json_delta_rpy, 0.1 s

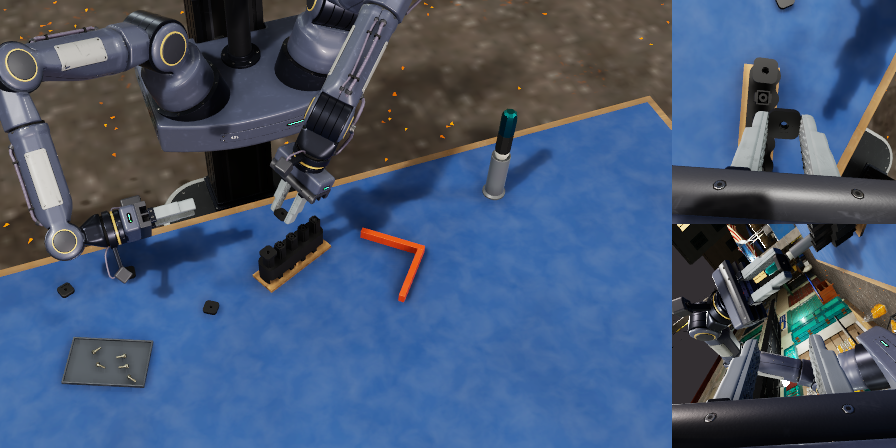R 451 -240 170, -1 100 0, -50 0 -87, 43. L 498 -71 148, 3 -40 -91, -90 -41 15, 27. Base. Camera 1579 -388 1469, -59 23 -77, 35 94 1

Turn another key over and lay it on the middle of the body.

{"left": {"position": {"x": 1.7, "y": 0.8, "z": -4.4}, "rotation": {"roll": 6.3, "pitch": -0.6, "yaw": -0.2}, "grip": 0.16}}
